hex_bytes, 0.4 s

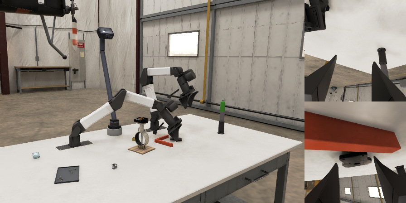R 162 495 1519, 66 74 -8, 13 0 99, 75. L 242 314 1647, 43 86 -27, 53 1 85, 75. Camera 511, 0 17 99, 100 -2 0

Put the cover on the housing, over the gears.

7B88127FB7F67DB8090007FD8017FD80080080000C
